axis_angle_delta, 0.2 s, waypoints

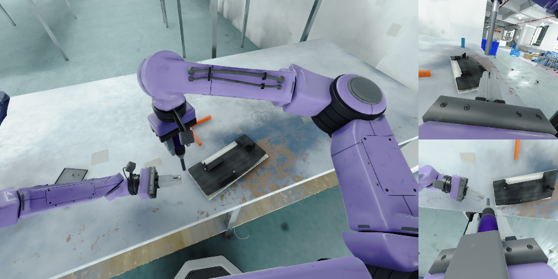R 428 32 261, 2 0 -100, 50 -87 1, 37. L 419 59 80, -1 -100 -1, -100 1 -1, 2. Base. Camera 125 -8 658, 61 -8 -78, -14 -99 0

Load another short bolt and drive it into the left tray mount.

right position: -0.1 0.2 -0.9; rotation: 0.99 -0.01 -0.11 0.3; gripper: 0.1
left position: 0.0 -1.1 0.3; rotation: -0.22 0.67 0.71 1.2; gripper: 0.5
base: 0.0 0.0 0.0
